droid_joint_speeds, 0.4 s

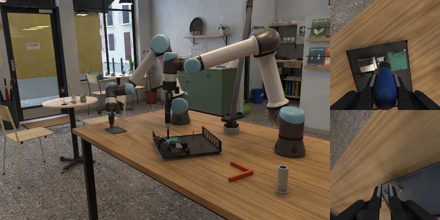R joints -44 15 124 136 65 -9, 549 -562 49, 25 35 -91, -52 -74 -42, 12. L joints 39 17 89 110 90 2, 454 -71 229, 5 -5 -100, -61 -79 0, 32. Camera 1423 1109 567, -61 -76 -22, -78 63 -3

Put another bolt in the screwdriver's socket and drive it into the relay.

[0.00, 0.00, 0.00, 0.00, 0.00, 0.00, 0.86, 0.00, 0.01, 0.00, 0.00, 0.00, 0.00, 1.00]
